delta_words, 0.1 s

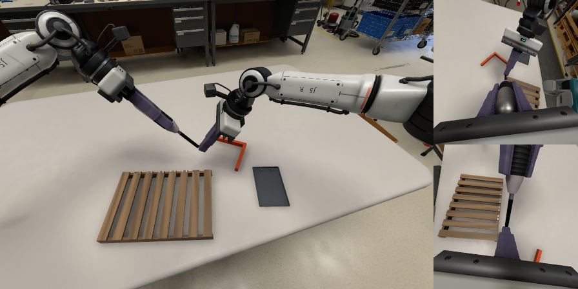R -42 422 368, -50 86 1, 2 0 100, 0. L -140 315 369, 59 81 -2, 40 -31 -86, 36. Base. Head 1 48. Camera 542, 0 74 67, 100 0 0

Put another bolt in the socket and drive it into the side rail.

R away 1 tipaway 0 open 25 L up 1 tipaway 0 close 10 B500500500
